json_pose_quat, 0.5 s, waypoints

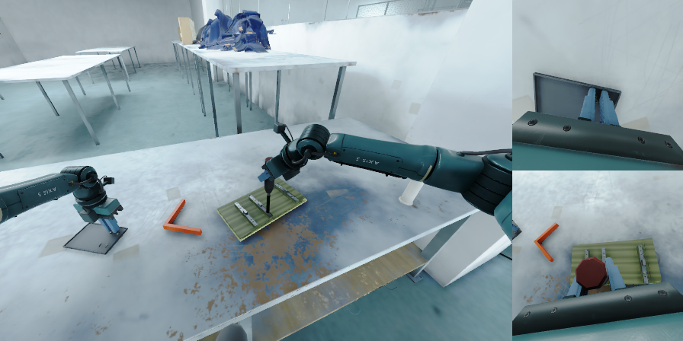R 589 -89 946, 50 40 -77, 63 -78 1, 30. L 578 420 776, 0 0 -100, -26 -96 0, 10. Base. Camera 117 -9 1297, 82 -8 -57, -10 -99 0
{"right": {"position": [0.589, -0.089, 0.946], "rotation": [0.111, -0.886, -0.314, -0.323], "gripper": 0.030}, "left": {"position": [0.578, 0.420, 0.776], "rotation": [0.002, 0.991, -0.133, 0.000], "gripper": 0.010}, "base": [0.000, 0.000, 0.000]}

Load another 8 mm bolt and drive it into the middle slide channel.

{"right": {"position": [0.590, -0.090, 0.937], "rotation": [0.111, -0.886, -0.314, -0.321], "gripper": 0.001}, "left": {"position": [0.578, 0.420, 0.773], "gripper": 0.000}}
